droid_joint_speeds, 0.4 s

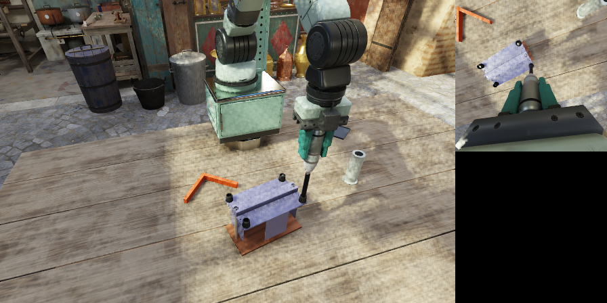R joints -4 30 -1 101 1 49 10, 483 0 273, 0 0 -100, 13 99 0, 33. Camera 873 -292 618, -77 20 -60, 27 96 -3

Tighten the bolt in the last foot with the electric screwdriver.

[0.00, -0.11, 0.00, -0.03, 0.00, 0.13, 0.00, 1.00]
